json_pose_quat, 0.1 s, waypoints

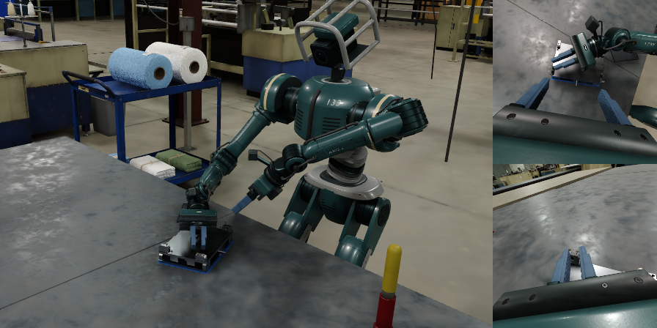R 617 -21 79, 61 72 -34, 77 -63 5, 17. L 518 60 208, 24 -63 -74, -94 -35 0, 90. Base. Camera 1496 991 816, -68 -65 -34, -70 72 3
{"right": {"position": [0.617, -0.021, 0.079], "rotation": [0.227, -0.731, -0.364, -0.530], "gripper": 0.017}, "left": {"position": [0.518, 0.060, 0.208], "rotation": [0.204, 0.768, -0.531, 0.294], "gripper": 0.090}, "base": [0.000, 0.000, 0.000]}

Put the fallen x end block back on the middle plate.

{"right": {"position": [0.604, -0.033, 0.096], "rotation": [0.231, -0.732, -0.362, -0.529]}, "left": {"position": [0.519, 0.060, 0.208]}}
